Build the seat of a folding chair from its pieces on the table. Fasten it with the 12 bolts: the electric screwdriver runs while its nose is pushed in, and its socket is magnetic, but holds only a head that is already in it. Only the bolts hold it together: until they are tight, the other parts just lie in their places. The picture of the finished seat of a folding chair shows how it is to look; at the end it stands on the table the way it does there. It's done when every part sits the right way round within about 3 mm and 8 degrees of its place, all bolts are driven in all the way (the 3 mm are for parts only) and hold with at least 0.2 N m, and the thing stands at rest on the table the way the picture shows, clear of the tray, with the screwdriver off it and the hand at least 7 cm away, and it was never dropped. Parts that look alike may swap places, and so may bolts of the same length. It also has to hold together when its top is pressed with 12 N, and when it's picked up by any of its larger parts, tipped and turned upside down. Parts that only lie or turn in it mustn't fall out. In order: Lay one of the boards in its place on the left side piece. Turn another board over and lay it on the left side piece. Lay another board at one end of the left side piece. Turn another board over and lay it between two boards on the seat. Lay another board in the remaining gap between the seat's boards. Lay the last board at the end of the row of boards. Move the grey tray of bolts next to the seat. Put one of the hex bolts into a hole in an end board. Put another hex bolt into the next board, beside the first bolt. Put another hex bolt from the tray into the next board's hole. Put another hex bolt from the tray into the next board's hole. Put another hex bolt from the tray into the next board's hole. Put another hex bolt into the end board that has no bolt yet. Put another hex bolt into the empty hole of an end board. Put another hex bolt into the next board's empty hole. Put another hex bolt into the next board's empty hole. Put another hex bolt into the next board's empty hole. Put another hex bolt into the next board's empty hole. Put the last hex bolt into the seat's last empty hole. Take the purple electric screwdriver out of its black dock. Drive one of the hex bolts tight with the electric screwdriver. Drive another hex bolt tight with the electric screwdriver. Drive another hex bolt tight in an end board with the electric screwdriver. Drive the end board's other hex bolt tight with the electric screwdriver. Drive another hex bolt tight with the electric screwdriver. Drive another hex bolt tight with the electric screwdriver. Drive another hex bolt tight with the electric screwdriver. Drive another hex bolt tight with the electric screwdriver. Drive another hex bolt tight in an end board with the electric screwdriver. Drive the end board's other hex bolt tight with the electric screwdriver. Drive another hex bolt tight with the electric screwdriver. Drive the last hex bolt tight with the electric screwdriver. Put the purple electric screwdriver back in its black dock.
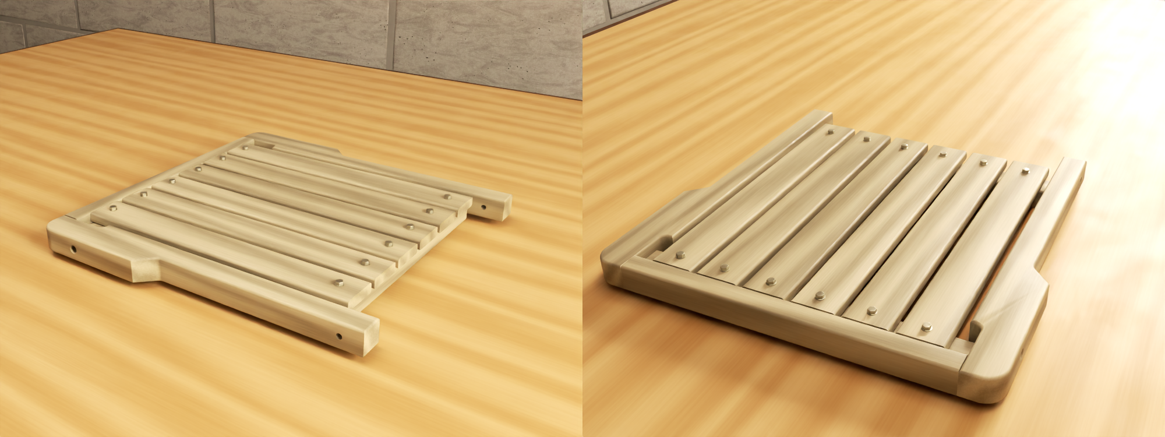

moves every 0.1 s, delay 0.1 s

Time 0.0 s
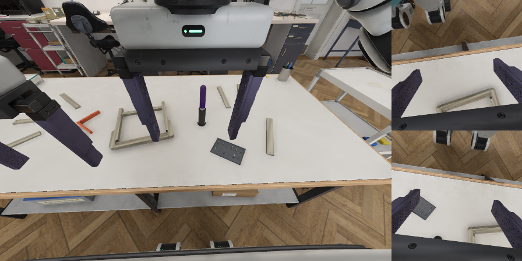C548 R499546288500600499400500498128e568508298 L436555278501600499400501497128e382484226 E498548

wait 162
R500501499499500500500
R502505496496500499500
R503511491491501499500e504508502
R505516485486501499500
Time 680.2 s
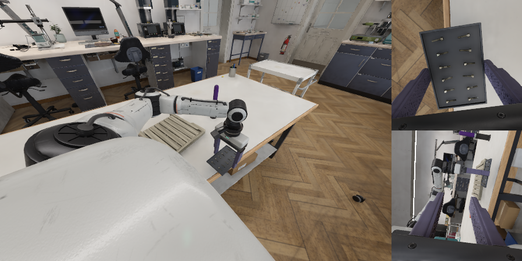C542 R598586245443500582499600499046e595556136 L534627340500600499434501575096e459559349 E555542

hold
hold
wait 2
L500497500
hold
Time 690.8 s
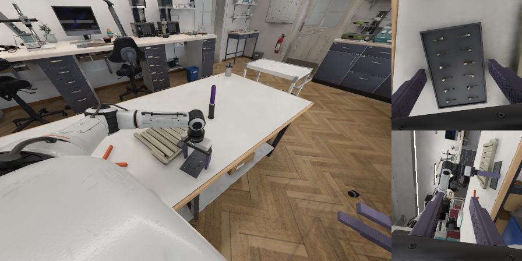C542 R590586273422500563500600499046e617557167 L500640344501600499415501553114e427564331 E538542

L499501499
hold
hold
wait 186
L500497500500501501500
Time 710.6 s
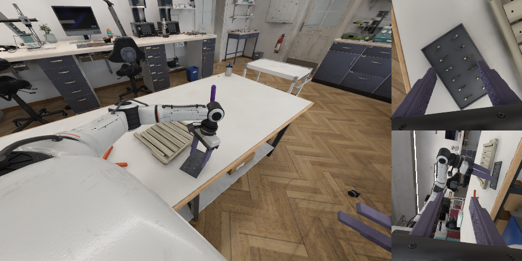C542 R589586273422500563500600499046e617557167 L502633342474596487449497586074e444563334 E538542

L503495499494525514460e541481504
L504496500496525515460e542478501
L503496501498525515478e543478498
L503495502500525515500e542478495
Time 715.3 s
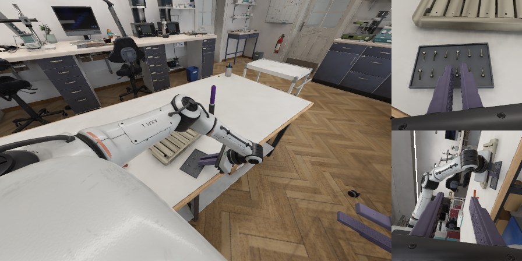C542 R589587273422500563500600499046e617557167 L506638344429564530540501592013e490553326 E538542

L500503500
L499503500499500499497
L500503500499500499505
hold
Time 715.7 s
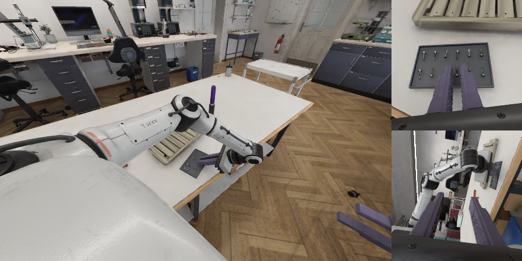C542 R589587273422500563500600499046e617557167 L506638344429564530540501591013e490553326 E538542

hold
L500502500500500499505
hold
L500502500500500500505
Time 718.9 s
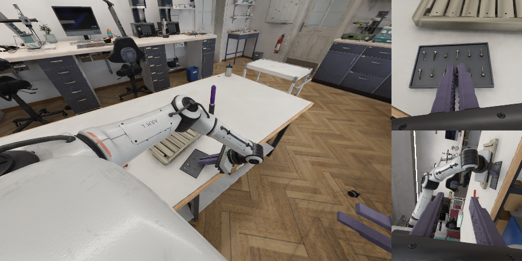C542 R589587273422500563500600499046e617557167 L506638344429563530540501591006e491554325 E538542

L497481509497500492500
L495484520492499484500
L493490529489499477500e442472526
Re500501499 L492494533488500474500
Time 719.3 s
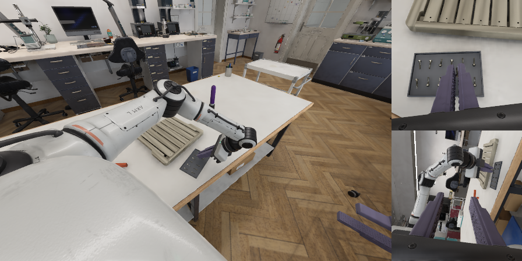C542 R589587273422500563500600499046e617557167 L504632350442577525540501591006e480546332 E538542

L493496533488500473500e430486514
L494497532487500473500
L496494534488500472500
L494495534488500472500
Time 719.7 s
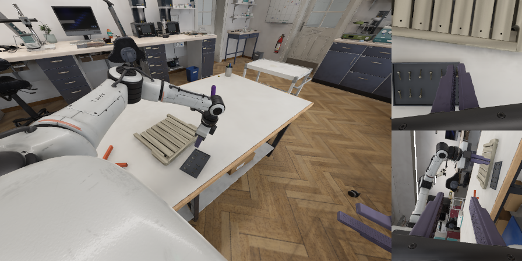C542 R590587273422500563500600499046e617557167 L501629365479597507541502591006e450539339 E538542

L494493533488500473500
L495492533489500473500
L495492533489500473500
L494493532490500475500
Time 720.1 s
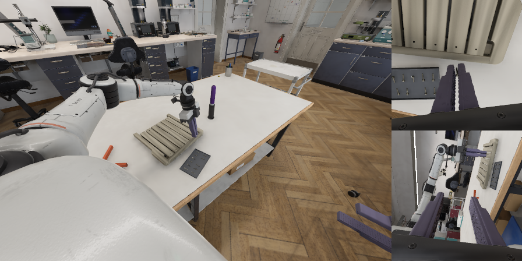C542 R589587273422500563500600499046e617557167 L499626380520597489541501591006e432543336 E538542

L496495527492500479500
L498501518494500485500
L498505511497500491500
L499507505499500496500
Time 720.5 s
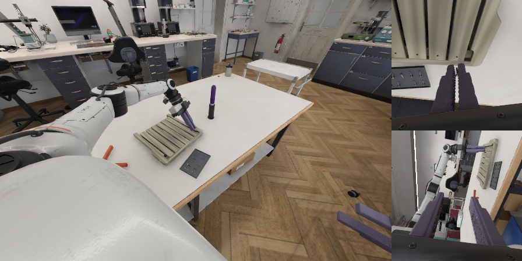C542 R589587273422501563500600499046e617557167 L497625390547586478542501591006e435550336 E538542

L499507502
L500506500
L500504500
L500502500
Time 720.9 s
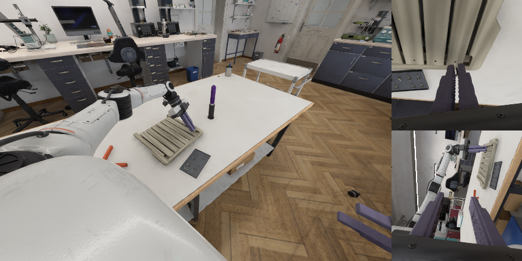C542 R589587273422500563500600499046e617557167 L496628391549585478542500591006e438553336 E538542

hold
hold
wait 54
L500502500
L501506499
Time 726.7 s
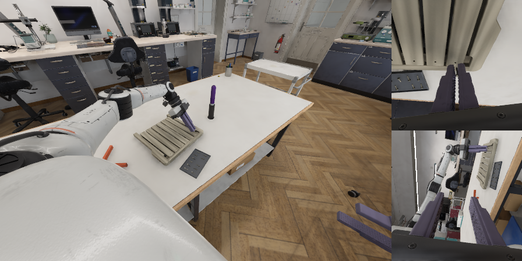C542 R589587273422500563500600499046e617557167 L496628391548585478542500591006e439553336 E538542

L501508498
L501507499
L501505499
L501503499
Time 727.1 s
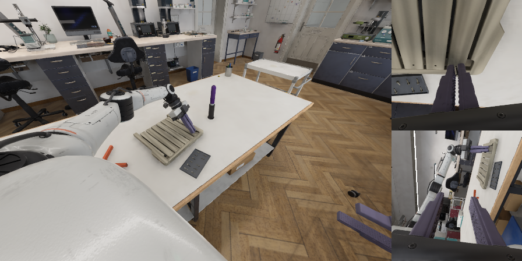C542 R589587273422500563500600499046e617557167 L497631390548585478542500591006e439555336 E538542

L500502500
hold
L499502500
hold
hold
L499503500
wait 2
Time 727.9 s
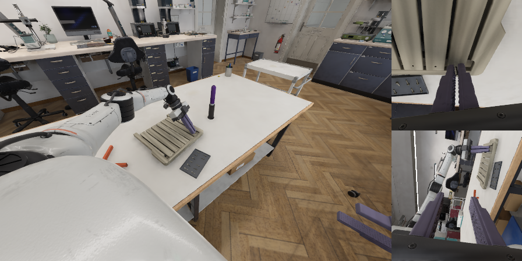C542 R589587273422500563500600499046e617557167 L497631390549584478542500591006e440555336 E538542

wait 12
L498500501
L497499501
hold
L500500500
hold
L500501500
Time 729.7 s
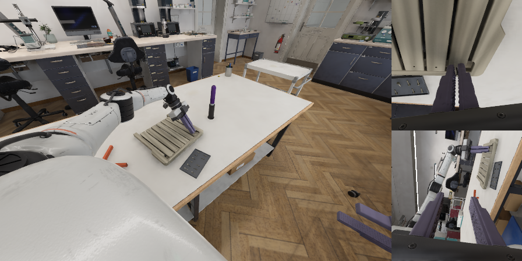C542 R589587273422500563500600499046e617557167 L496631390548585478542500591006e439555336 E538542

L500502500
hold
hold
L500503500
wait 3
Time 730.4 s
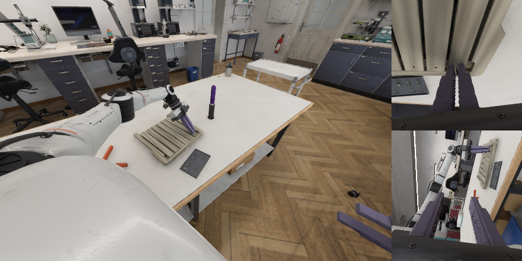C542 R589587273422500563500600499046e617557167 L496631391549584478542500591006e440555336 E538542

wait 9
L501502499
L502500499
hold
hold
hold
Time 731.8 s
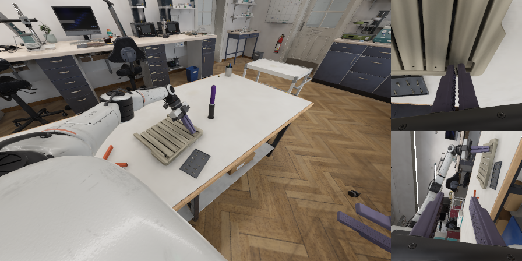C542 R589587273422500563500600499046e617557167 L497632390548585478541500591006e439555336 E538542

hold
L500501500
hold
L500502499
hold
L501501500
hold
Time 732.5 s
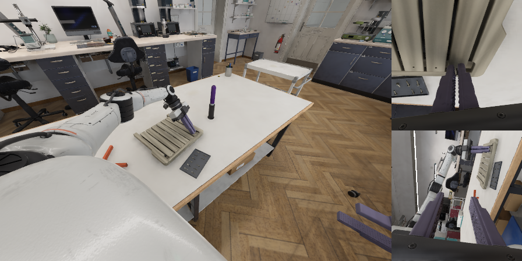C542 R589587273422500563500600499046e617557167 L497632390548585478541500591006e439555336 E538542

hold
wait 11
L500501500
hold
L500501500500500500514
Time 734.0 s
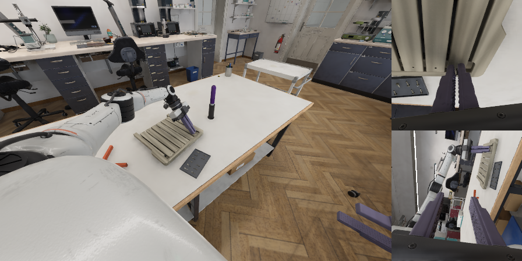C542 R589587273422500563500600499046e617557167 L497632390548585478542500591006e440555336 E538542

L500501500500500500507
hold
hold
hold
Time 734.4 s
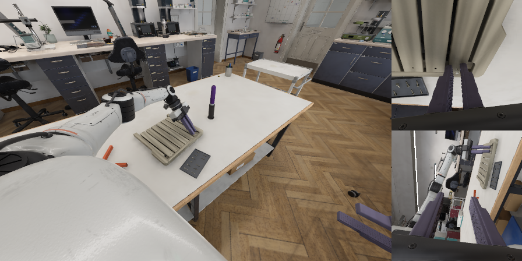C542 R589587273422500563500600499046e617557167 L497632390548585478542500591013e440556336 E538542

hold
hold
L500500500
hold
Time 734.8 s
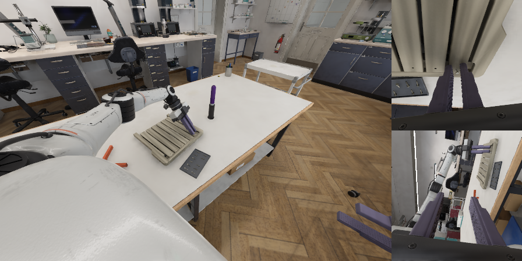C542 R589587273422500563500600499046e617557167 L497632390548585478542500591013e440556336 E538542

hold
hold
hold
hold
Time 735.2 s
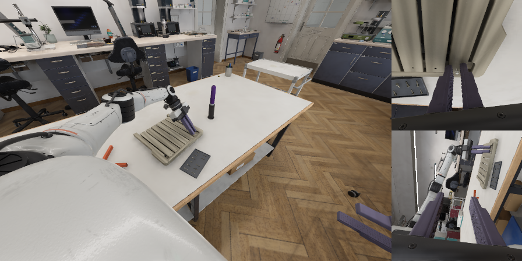C542 R589587273422500563500600499046e617557167 L497632390548585478542500591013e440556336 E538542

hold
hold
hold
hold
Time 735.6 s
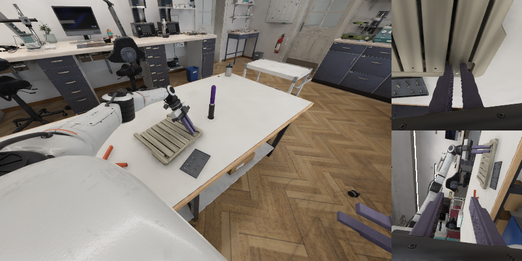C542 R589587273422500563500600499046e617557167 L497632390548585478542500591013e440556336 E538542

hold
hold
hold
hold
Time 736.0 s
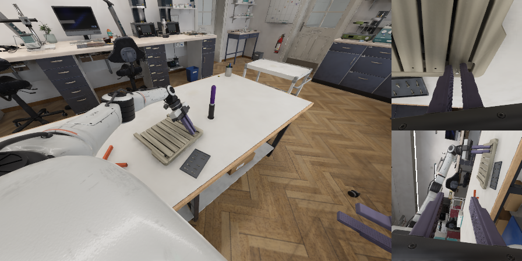C542 R589587273422500563500600499046e617557167 L497632390548585478542500591013e440556336 E538542

hold
hold
hold
hold
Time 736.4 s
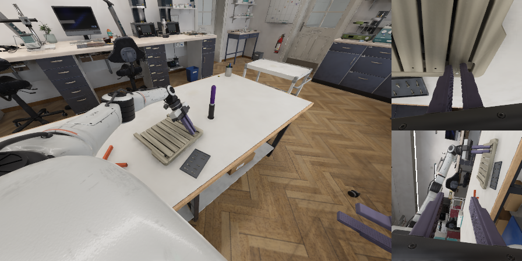C542 R589587273422500563500600499046e617557167 L497632390548585478542500591013e440556336 E538542

hold
hold
hold
hold
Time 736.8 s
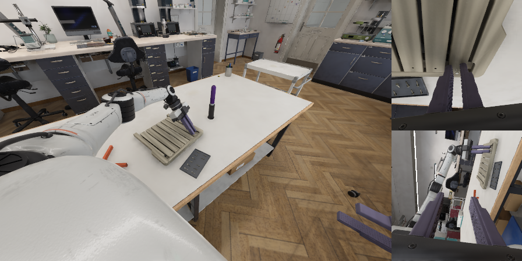C542 R589587273422500563500600499046e617557167 L497632390548585478542500591013e440556336 E538542

hold
hold
hold
hold
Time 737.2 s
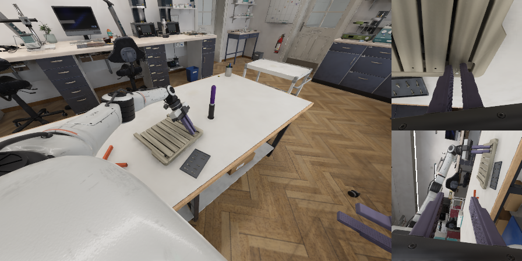C542 R589587273422500563500600499046e617557167 L497632390548585478542500591013e440556336 E538542

hold
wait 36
L500499500
L500492498501500502500e491489501
L500484495502500505505
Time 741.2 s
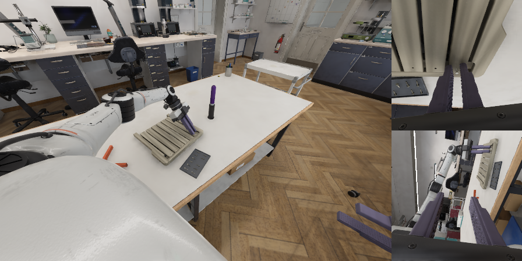C542 R589587273422500563500600499046e617557167 L497632390548585478542500591013e440556336 E538542

L500487488505501512500
L500495482509502518500
L501500477511503523500
L501503475512503525500
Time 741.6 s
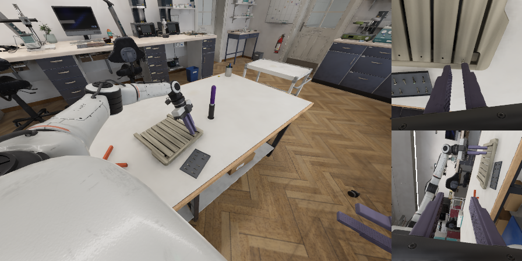C542 R589587273422500563500600499046e617557167 L497628385533593485543500590018e432547336 E538542

L502503474512503526500
L501503474513502527500e530485506
Re500502499 L501502475513502527500
L502501475514502526500e547492504
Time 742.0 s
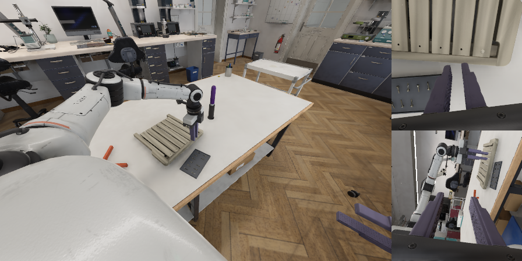C542 R589588273422500562500600499046e617557168 L498630374493600503546500589018e438541338 E538542

Re500503498 L501501475514502527500
L503497475514503526500e560499496
L501500475513502525500
L503498478513502523500
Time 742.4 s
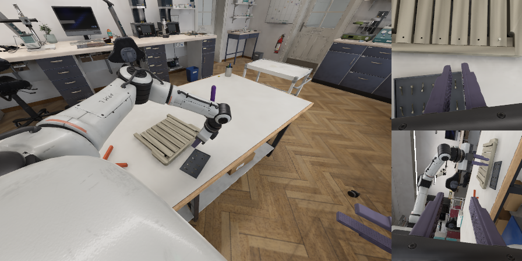C542 R589587273422501563500600499046e617557167 L499630363456586525550501587018e460539338 E538542

L502503481510502519500
L502506487507501512500
L500508493503500507500
L500508498501500503500
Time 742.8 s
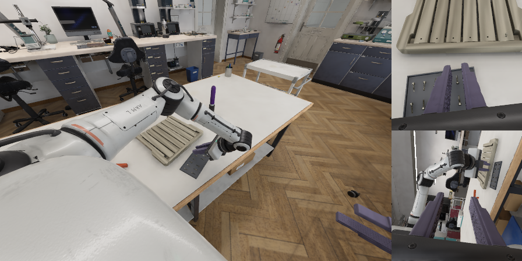C542 R589588273422500563500600499046e617557167 L500631355435566538552501586018e480545332 E538542

L500507500
L500506499
hold
hold
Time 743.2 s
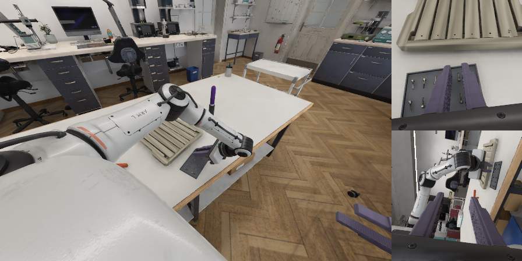C542 R589588273422500563500600499046e617557167 L500634354433564539552501586018e482548331 E538542

L500500501
hold
hold
hold
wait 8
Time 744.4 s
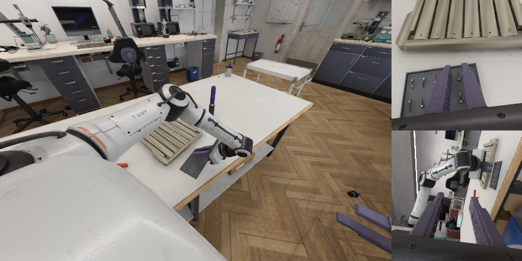C542 R589588273422500563500600499046e617557167 L500634354434564539552501586018e482548331 E538542

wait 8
L500500500500500500496
L500504500500499500500
L500510500500496500500
L501511500500495500500
L501509500
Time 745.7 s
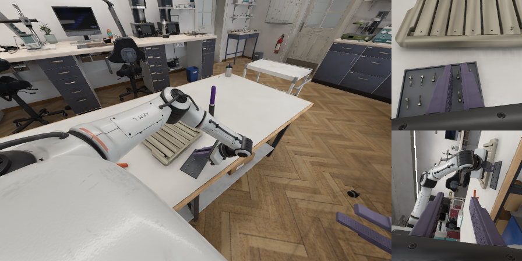C542 R589588273422500563500600499046e617557167 L500637354432564536548501588014e483550330 E538542

L500506501
L499504500
L500502500500500500503
hold
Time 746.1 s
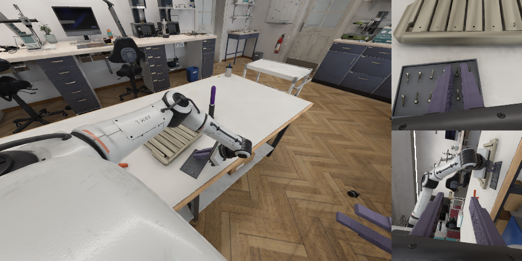C542 R589588273422500563500600499046e617557167 L500639354432564536547501588014e484553329 E538542

hold
L500501500500500499496
hold
L500501500500500500496
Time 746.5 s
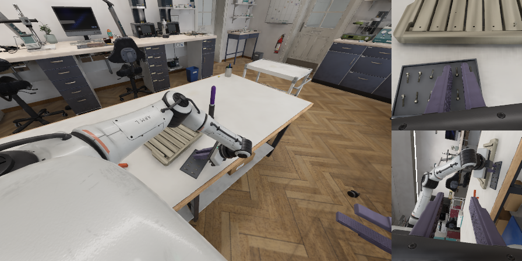C542 R589588273422500563500600499046e617557167 L500639354432564536547501588017e484553329 E538542

hold
L500501500500500500496
L500501500500500500497
hold
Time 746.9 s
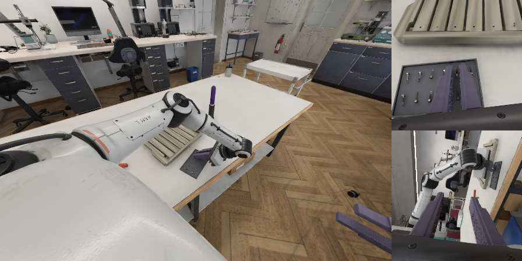C542 R589588273422500563500600499046e617557167 L500639354431563536547501588013e484553329 E538542

L500501500500500499496
hold
L500501500499500500497
hold
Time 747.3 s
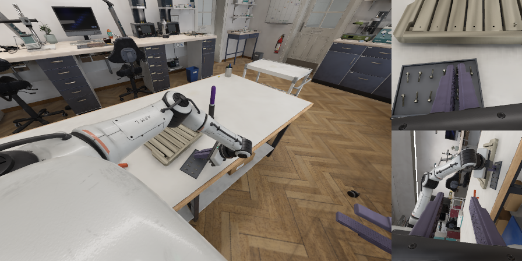C542 R589588273422500563500600499046e617557167 L500639354432564535547501588008e484553329 E538542

L500501500500500500497
hold
L500500500
hold
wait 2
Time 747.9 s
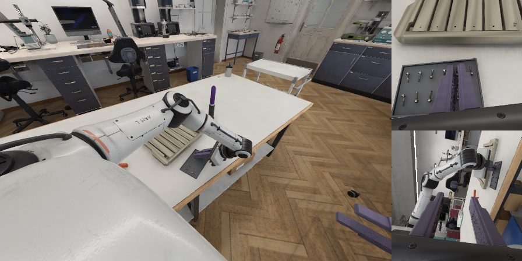C542 R589588273422500563500600499046e617557167 L500639354431564535547502588006e484553329 E538542

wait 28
L500498500
L499489502499500498500
L498481506497500494500
L495483512492500486500
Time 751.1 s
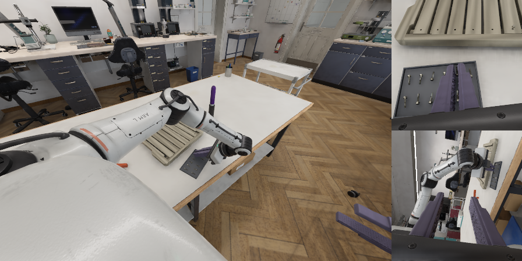C542 R589588273422500563500600499046e617557167 L500636355433566535547501588006e483551330 E538542

L493490517488500479500
L492495519486500475500
L493496520485500474500
L494496520485499474500
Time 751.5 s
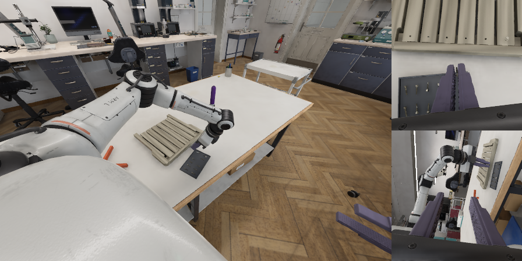C542 R589588273422500563500600499046e617557167 L497631362459589521548502588006e460541338 E538542

L495495520486499474500e443496497
L495494520486500474500
L495493520486500473500
L494493520486500473500
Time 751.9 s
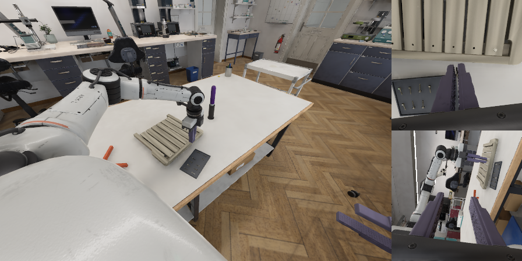C542 R589587273422500563500600499046e617557167 L494628371497600499548502588006e435539337 E538542

L494492520486500474500
L495493519487500476500
L495496517489500478500
L497500512493500484500
